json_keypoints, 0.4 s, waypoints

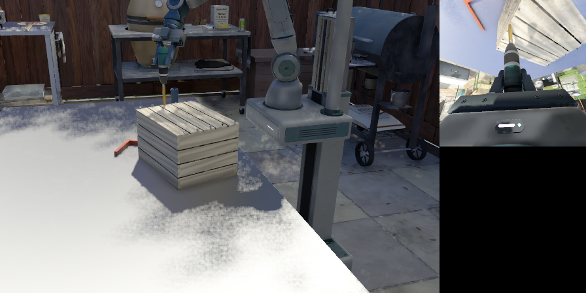R 555 7 353, 37 45 -81, -77 64 0, 34. Base. Camera 855 1555 662, -30 -88 -37, -95 31 2
{"arm": {"points": [510.0, -46.6, 450.0, 575.3, -10.0, 352.4, 534.0, 24.6, 352.6]}, "base": [0.0, 0.0, 0.000]}

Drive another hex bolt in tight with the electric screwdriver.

{"arm": {"points": [509.7, -46.9, 453.9, 562.3, -0.4, 356.0, 546.9, 12.5, 356.0]}}
